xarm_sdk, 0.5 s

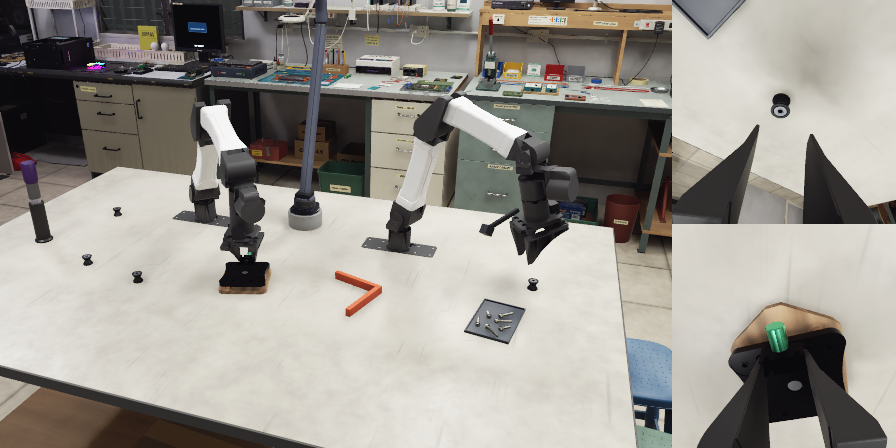R 327 -25 48, 5 -1 -100, -26 97 -2, 37. L 188 633 93, -15 23 -96, -85 -53 1, 44. Camera 1578 656 777, -86 -30 -41, -33 94 -1
right.set_servo_cartesian([326.9, -24.5, 48.1, -178.6, 2.7, -165.0])
right.set_gripper_position(414)
left.set_servo_cartesian([188.4, 632.5, 92.5, 179.7, 16.1, -58.2])
left.set_gripper_position(499)

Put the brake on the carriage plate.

right.set_servo_cartesian([326.7, -24.6, 47.2, -178.5, 2.7, -165.0])
right.set_gripper_position(595)
left.set_servo_cartesian([188.5, 632.6, 92.5, 179.7, 16.1, -58.2])
